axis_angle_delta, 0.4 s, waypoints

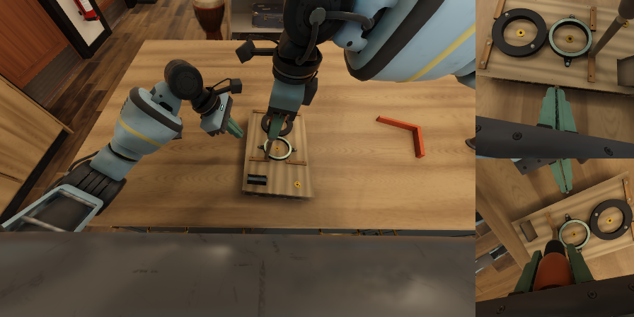R 458 -80 183, 0 2 -100, 97 -26 0, 37. L 526 3 73, -1 -56 -83, -98 16 -10, 2. Base. Camera 204 1 462, 51 1 -86, 1 -100 0

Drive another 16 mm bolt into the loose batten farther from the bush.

right position: 0.0 0.0 -0.4; rotation: 0.31 -0.95 -0.06 0.6; gripper: 0.0
left position: -1.2 -3.8 -1.8; rotation: -0.45 0.51 0.74 12.7; gripper: 0.0
base: 0.0 0.0 0.0
